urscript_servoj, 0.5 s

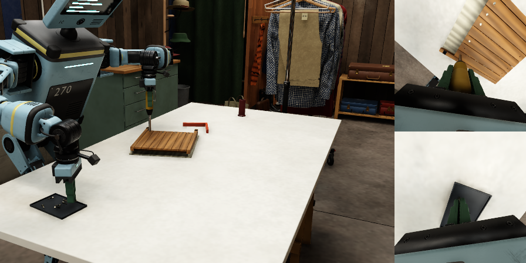R joints 102 60 -87 74 85 -77 167, 549 -478 791, 0 0 -100, 47 -88 0, 2. L joints 116 54 -84 132 92 -94 -63, 379 212 935, 0 0 -100, 64 -77 0, 34. Torso joints 393. Base. Camera 1361 -1259 1328, -43 86 -29, 89 45 2
servoj([1.7737, 1.0414, -1.5256, 1.2908, 1.4879, -1.3368, 2.9060]) # right
rq_move(251) # right
servoj([2.0175, 0.9499, -1.4609, 2.2982, 1.6135, -1.6432, -1.0983]) # left
rq_move(176) # left
set_torso([0.393])
set_base([0.000, 0.000, 0.0000])

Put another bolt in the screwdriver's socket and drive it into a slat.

servoj([1.7480, 1.0589, -1.4235, 1.3970, 1.6718, -1.3590, 2.7627]) # right
rq_move(255) # right
servoj([2.0090, 0.9520, -1.4670, 2.3007, 1.5999, -1.6353, -1.0994]) # left
rq_move(198) # left
set_base([0.000, 0.000, 0.0001])
